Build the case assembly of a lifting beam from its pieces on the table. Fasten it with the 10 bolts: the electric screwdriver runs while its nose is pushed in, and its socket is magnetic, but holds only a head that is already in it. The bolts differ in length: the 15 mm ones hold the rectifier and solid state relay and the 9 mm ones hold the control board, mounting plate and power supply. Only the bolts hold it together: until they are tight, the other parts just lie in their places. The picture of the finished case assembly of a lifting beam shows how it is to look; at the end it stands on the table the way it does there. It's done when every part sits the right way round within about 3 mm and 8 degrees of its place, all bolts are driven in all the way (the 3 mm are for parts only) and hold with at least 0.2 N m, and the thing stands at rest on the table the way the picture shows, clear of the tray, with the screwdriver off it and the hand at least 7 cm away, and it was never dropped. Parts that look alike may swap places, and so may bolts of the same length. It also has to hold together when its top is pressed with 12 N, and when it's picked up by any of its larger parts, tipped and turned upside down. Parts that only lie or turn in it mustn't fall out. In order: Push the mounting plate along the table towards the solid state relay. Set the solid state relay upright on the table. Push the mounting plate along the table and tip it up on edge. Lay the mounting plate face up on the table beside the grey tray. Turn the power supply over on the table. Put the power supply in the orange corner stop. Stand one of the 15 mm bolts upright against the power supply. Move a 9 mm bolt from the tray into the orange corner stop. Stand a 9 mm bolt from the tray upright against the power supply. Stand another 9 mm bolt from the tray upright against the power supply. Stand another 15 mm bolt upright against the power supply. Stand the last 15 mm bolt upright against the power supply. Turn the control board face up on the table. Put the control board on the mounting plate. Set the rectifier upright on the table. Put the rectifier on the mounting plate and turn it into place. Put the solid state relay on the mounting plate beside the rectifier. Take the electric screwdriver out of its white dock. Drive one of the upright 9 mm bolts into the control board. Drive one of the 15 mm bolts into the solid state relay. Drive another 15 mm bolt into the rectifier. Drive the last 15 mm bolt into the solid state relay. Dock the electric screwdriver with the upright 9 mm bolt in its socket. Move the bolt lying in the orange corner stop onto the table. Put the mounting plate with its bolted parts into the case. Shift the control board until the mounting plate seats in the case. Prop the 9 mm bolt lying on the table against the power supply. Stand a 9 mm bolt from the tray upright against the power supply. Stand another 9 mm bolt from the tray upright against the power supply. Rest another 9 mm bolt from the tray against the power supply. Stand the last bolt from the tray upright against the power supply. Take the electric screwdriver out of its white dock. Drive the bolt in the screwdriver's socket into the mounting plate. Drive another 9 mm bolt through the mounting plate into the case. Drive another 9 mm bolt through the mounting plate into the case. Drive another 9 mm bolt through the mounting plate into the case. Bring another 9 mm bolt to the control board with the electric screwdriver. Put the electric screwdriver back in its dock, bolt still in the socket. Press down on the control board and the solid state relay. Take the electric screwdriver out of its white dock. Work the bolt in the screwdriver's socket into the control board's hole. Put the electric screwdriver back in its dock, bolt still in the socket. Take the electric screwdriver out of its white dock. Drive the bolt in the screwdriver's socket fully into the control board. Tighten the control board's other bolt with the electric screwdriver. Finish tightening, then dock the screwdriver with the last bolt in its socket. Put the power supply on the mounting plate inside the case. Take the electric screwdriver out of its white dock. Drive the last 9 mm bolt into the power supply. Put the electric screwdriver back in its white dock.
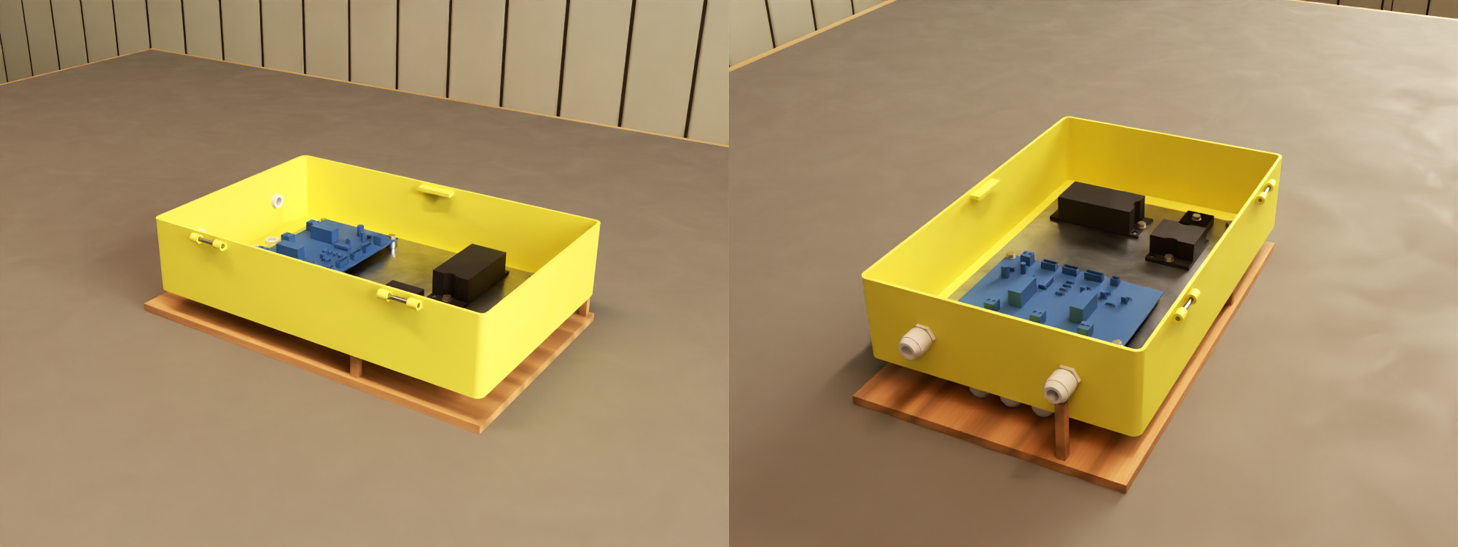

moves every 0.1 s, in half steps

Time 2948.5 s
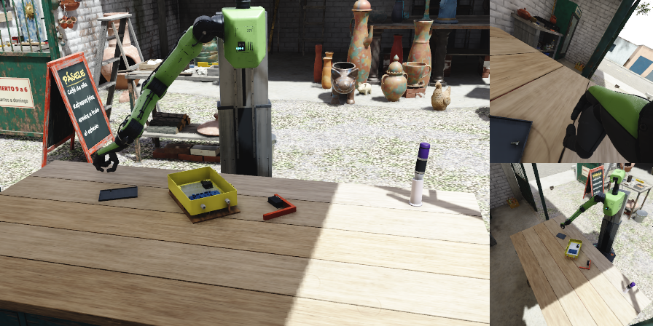C521 R348692735486598486402489519003t518534606i518560608m507543574r490540566e396620805

R488502521 B500500462
R512496479501498497500 B500500481
R529492444501490493500
R532488436501486493500
